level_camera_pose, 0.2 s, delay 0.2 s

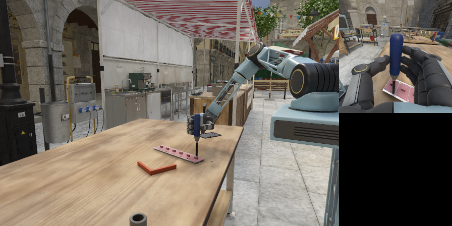R 139 253 1100, -35 0 -94, -94 0 35, 25, tips 0 -25 175, 30 23 178, 0 23 177, -30 23 178. Base. Camera 1177, 0 16 99, 100 0 0
R535563525465500406406500535025t500500500i500500500m500500500r500500500 B500500500

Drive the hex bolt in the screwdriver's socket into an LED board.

R535564525465500406406500535010t500523491i500485494m500487495r500487495
